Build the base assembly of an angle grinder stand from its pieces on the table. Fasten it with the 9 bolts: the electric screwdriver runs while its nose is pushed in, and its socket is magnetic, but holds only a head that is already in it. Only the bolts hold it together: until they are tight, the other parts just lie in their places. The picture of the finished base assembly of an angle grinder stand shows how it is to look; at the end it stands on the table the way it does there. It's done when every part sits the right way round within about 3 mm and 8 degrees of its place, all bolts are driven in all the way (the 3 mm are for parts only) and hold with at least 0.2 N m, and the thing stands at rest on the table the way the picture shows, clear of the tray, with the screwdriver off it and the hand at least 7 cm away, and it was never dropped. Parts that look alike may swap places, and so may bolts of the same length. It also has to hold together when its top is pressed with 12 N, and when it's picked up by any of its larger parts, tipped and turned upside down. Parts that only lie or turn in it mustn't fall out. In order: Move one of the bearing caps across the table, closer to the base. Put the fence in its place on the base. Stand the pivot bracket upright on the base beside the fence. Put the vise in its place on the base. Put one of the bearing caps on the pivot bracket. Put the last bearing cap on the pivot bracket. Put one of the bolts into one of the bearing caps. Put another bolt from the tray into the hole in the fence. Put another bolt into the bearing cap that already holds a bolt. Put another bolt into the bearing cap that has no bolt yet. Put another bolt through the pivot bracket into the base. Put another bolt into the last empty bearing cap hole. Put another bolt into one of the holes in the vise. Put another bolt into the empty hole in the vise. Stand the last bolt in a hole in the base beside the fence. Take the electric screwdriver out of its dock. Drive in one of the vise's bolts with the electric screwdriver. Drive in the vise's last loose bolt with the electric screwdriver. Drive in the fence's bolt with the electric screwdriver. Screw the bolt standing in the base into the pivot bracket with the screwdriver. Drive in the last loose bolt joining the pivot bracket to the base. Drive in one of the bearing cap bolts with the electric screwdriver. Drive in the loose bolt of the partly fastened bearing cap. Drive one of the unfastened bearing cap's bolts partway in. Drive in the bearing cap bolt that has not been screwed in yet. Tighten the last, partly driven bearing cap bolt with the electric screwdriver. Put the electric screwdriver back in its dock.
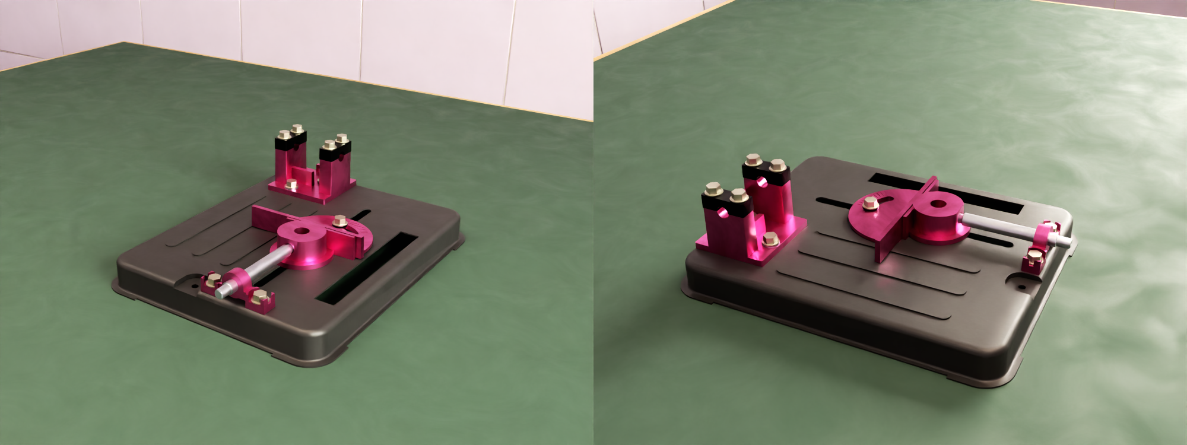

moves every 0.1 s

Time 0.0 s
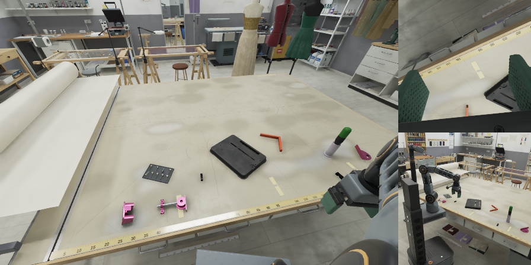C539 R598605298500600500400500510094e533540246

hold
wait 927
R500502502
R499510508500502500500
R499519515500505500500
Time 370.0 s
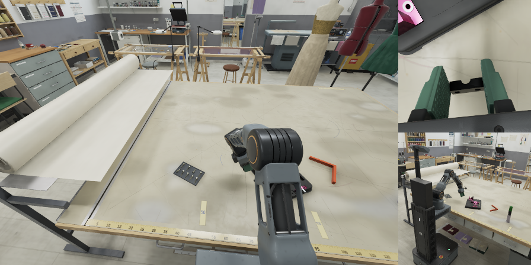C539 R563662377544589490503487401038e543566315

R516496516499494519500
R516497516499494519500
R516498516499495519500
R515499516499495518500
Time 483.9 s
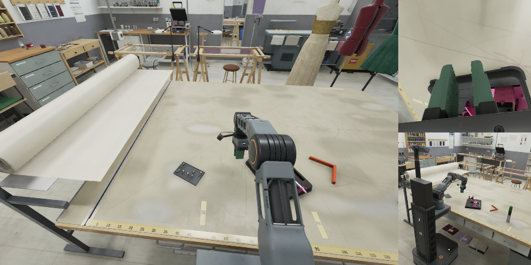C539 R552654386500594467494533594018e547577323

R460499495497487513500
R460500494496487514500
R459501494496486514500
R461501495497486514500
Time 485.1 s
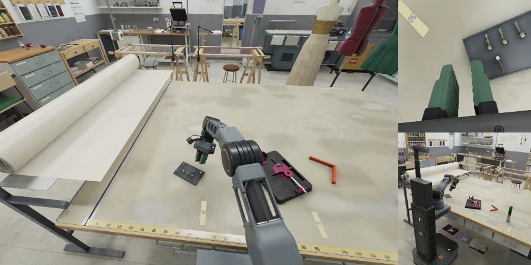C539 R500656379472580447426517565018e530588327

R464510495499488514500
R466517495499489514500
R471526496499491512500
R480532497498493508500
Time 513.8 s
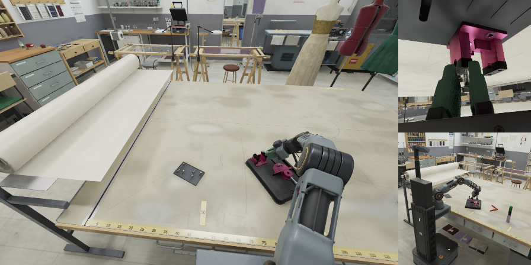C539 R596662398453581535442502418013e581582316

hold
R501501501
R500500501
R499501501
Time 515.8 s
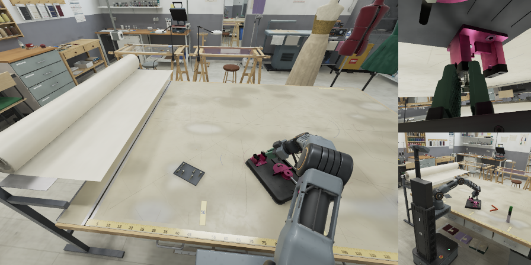C539 R596663398453581535442502418013e581582316

R500503501
R500505500
R500504500
hold
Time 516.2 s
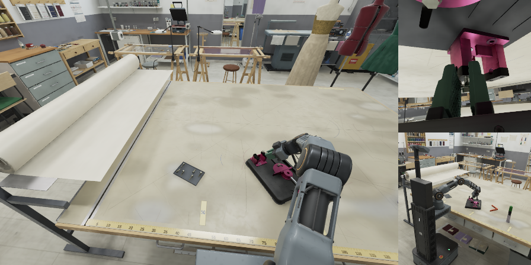C539 R596664398453581535442502418013e581583317

R500501500
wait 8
R500500500500500500515
R500500500500500500510
hold
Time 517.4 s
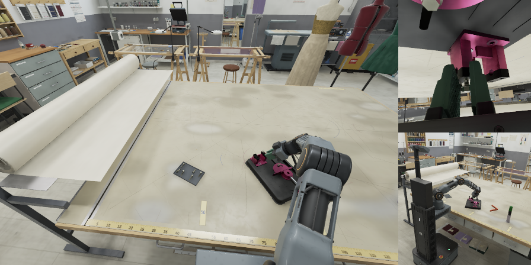C539 R596665398453581535442502418020e581583317

hold
R500499499
R502495498
R505489496
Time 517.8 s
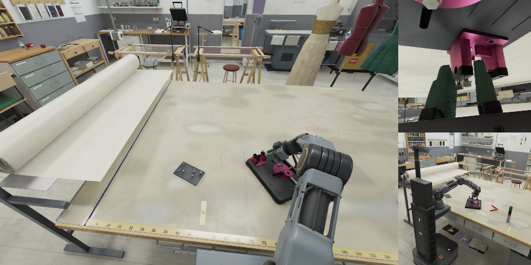C539 R597663397453581535442502418023e581583316

R505490497
hold
R501500500
hold
hold
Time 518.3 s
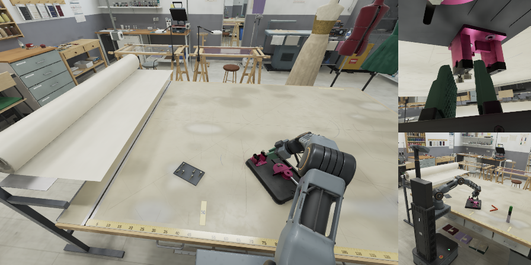C539 R598661397453581535442502418023e582581315

hold
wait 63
R500498500500500500496
R500489500
R498478500500500499500
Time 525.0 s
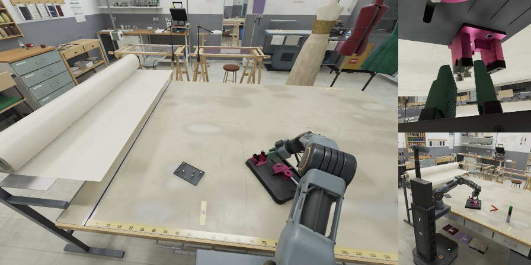C539 R598660397453581535442502418023e581581315

R488473498500495497506
R475475495500489494500
R467481495500485492500
R465488495500484491500
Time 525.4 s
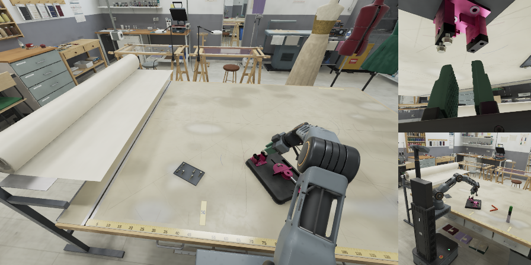C539 R589650395456585529454506412019e575572313

R464493496500483491500
R464496496500483491500
R464498496501483490500
R465500495501483491500
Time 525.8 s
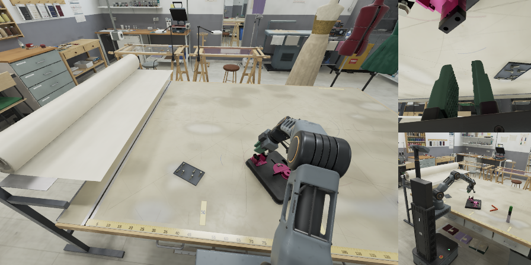C539 R574648394462590520477511403019e566566312

R464500494500483491500
R464500495500483491500
R464501495500483490500
R466501494500484491500
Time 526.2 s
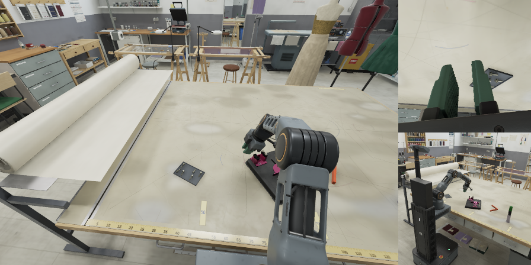C539 R559648392471595511504513401019e557563312

R466503494501484491500
R465504495501483491500
R465505496500483491500
R467506496500484491500
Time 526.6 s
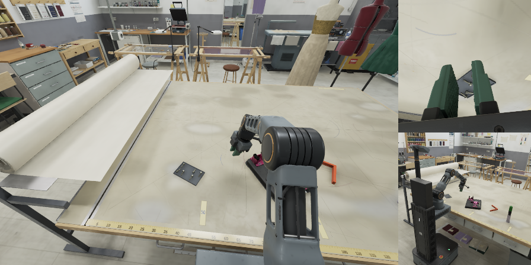C539 R545650389482598506529512405019e549561311

R466507496500483491500
R465506496501483491500
R465507496501484491500
R465509495501484491500
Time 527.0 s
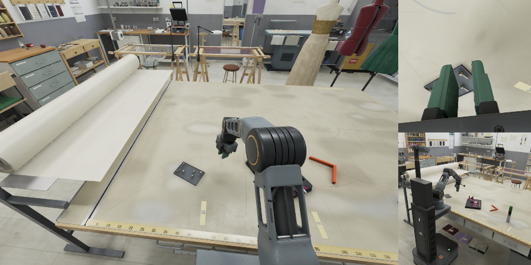C539 R530652388494600504552507415019e540562312

R466511496500484491500
R466512497500483491500
R466514497500483491500
R467518497501483491500
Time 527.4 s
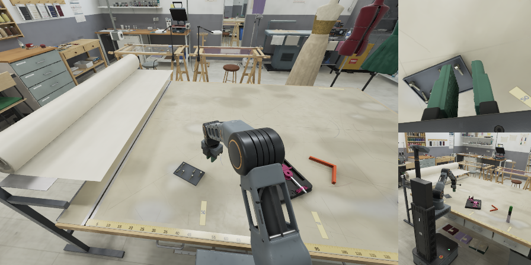C539 R516658386506600504572498430019e530565313

R470526497501486492500
R476534498500489494500
R486536499500493497500
R494530500
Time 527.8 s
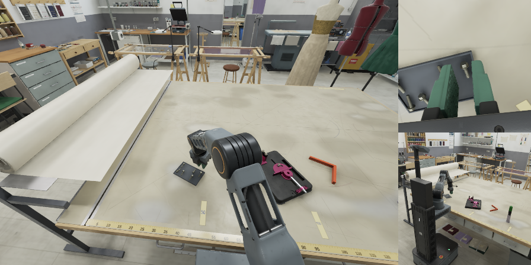C539 R506669385514599506582492443019e523573317

R499517499
R500507499
hold
R501500500
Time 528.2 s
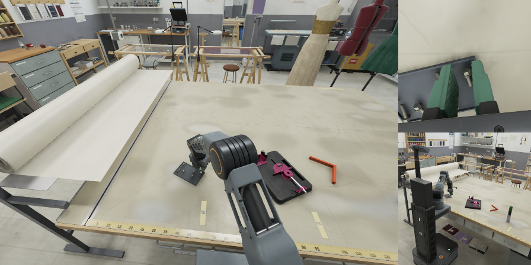C539 R505675385514599507582492444019e522575318

hold
hold
hold
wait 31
R500502500500499500500
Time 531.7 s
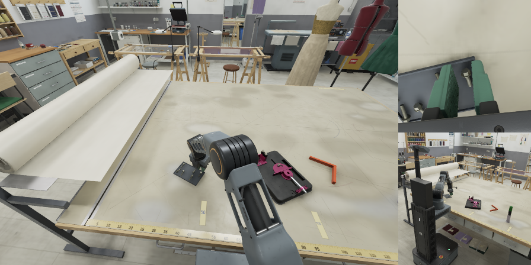C539 R505675385514599507582492444019e522575318

R500505500500496500500
R500509500499494500500
R500513499499495500500
R500514499500497500500
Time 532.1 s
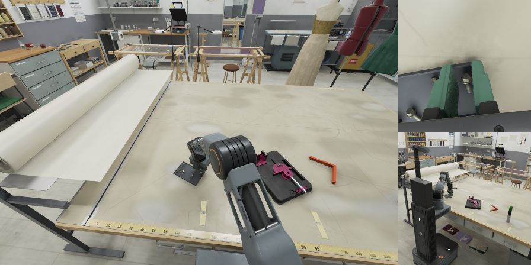C539 R505680385514599507586492449019e522577319

R501511499
R501507499
hold
hold
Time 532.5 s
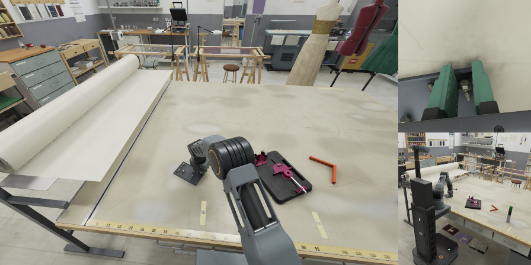C539 R506682385514599507586492450019e521578320

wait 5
R500500500500500500488
hold
hold
hold
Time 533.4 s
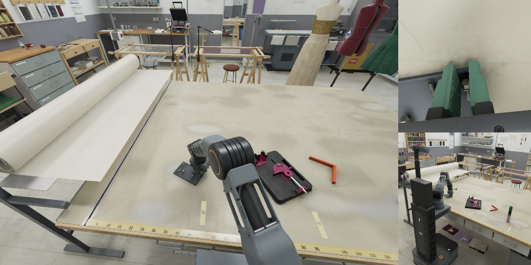C539 R505682385514599507586492450013e521578320

hold
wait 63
R500496500
R500490500
R505484502502501498500
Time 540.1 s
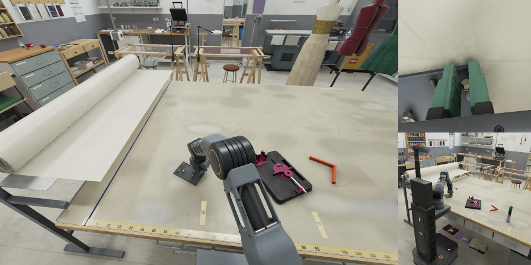C539 R506679385514599508586492450013e521577319

R515481506506503494500
R524481509509504491500
R529484510511505488500
R530486512513505487500
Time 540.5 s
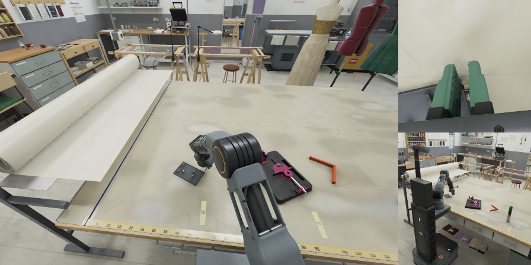C539 R516672388528594519581487443013e523572317

R530487512513505487500
R532487512513506487500
R533488511513506487500
R532488510513506487500
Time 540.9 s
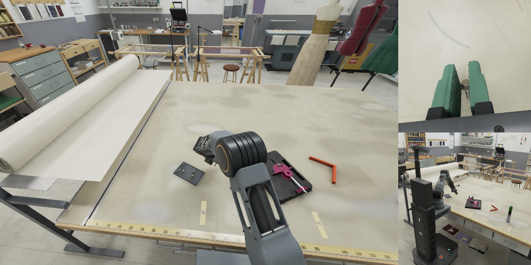C539 R529667393546582533574485434013e525570316

R530488510513506487500
R530488510513506487500
R531489510513505487500
R531489510513505487500
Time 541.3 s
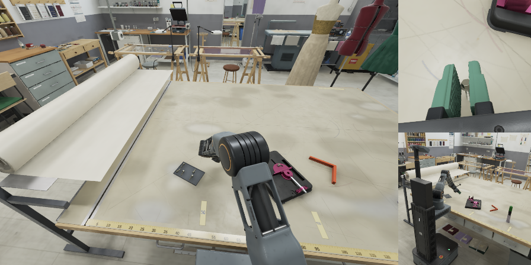C539 R542662397563565542565485426013e527571317

R530489510513506487500
R530488510513506487500
R530487509513505487500
R530487509513505487500
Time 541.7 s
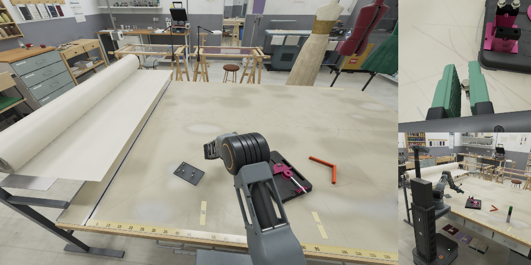C539 R554657401577544547557488418013e529574320

R530488510513506487500
R531489510513506488500
R530490509513505488500
R529490508513505487500
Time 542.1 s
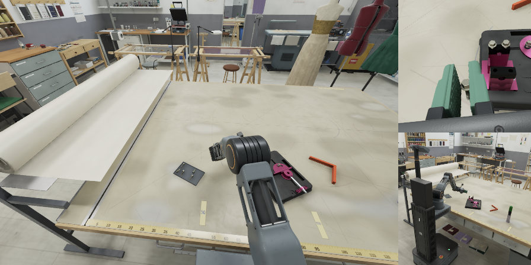C539 R567652406586521546548495412013e533580324

R528492508512505487500
R523497506510505490500
R516505504507503493500
R507507502504501496500
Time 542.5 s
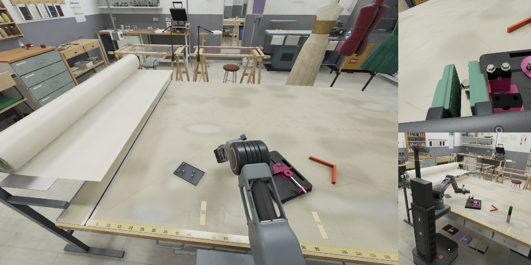C539 R575652408590505543543500410013e537588328

R503504501
hold
hold
hold
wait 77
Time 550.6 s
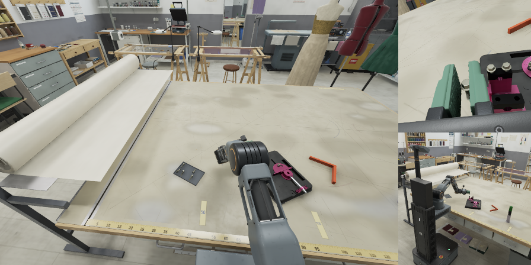C539 R576653408590503543543501410013e537589329

R501501497
R504501492498501500500
R506501488497501499500
R506502487
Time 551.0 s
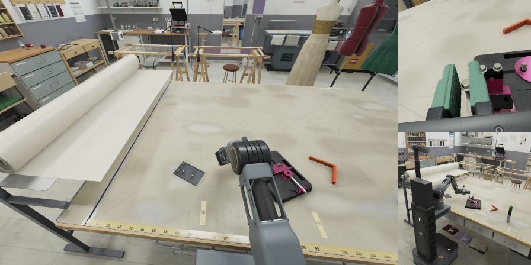C539 R578653404591503542542498409013e538588328

R506503489498500499500
R505502491
R504502493498500500500
R502502495
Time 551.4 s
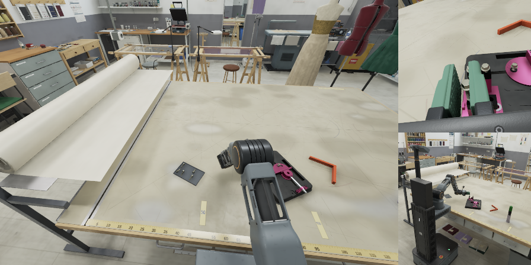C539 R580654401591504542542495409013e539586328

R501502498
R500502499
R500502499
hold
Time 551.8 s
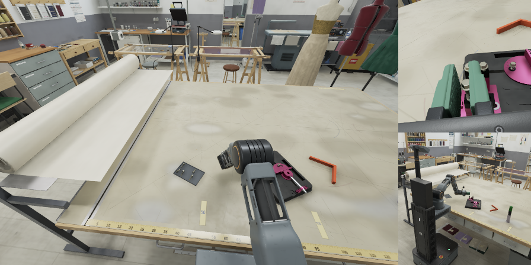C539 R580655400591504542542495409013e539586328

R501502500
R501502501
R500502501
R499501501
